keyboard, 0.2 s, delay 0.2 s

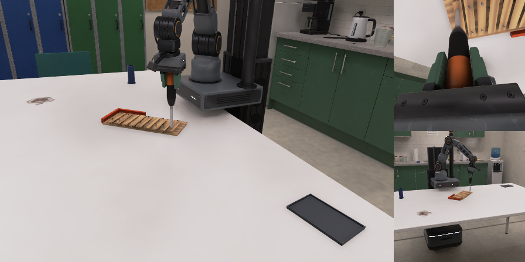R -80 275 1017, 5 99 15, -96 0 30, 33. Base. Camera 469, 1 41 91, 100 -3 0

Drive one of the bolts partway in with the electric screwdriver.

> r5 x33
